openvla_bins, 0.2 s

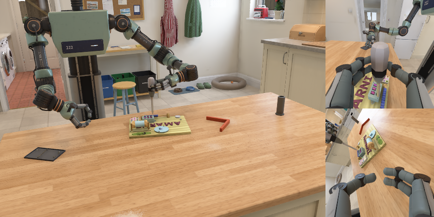R -349 54 1397, 79 41 44, -17 85 -49, 14, tips 0 -16 129, 12 15 131, -12 15 131. L -56 -118 1541, -91 34 -22, -33 -30 89, 27, tips 0 22 144, 12 -23 146, -12 -22 146. Base. Camera 617, -4 -94 -34

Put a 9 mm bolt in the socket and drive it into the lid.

128 128 128 128 128 128 28 128 128 128 128 128 128 128 128 128 128 130 128 128 128 128 25 128 128 128 128 128 128 128 128 128 128 128 128
